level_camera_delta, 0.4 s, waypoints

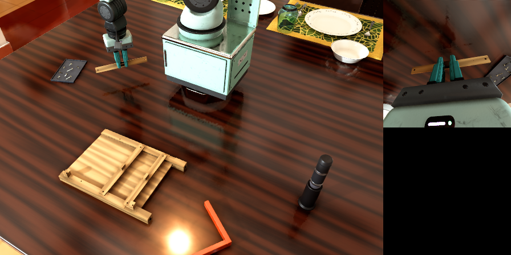R -265 734 1069, -1 100 3, -93 0 -38, 17. Camera 813, 0 71 70, 100 0 0

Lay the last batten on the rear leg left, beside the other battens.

R497494376462474478483
